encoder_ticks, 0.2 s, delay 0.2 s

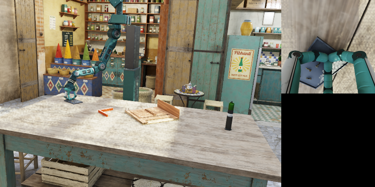R joints -52 19 63 19 -46 150, 350 383 4, 0 0 -100, -29 -96 0, 0, tips 0 -9 136, 8 5 137, -6 3 134. Torso joints 739. Base. Camera -733 2298 605, 21 -95 -23, -97 -23 5
1459,2267,2770,2261,1523,3755,0,0,-9,136,8,5,137,-6,3,134,739,0,0,2048

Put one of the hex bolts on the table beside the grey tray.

1460,2257,2822,2249,1483,3772,0,0,-2,131,-2,-2,129,1,-1,130,739,0,0,2048
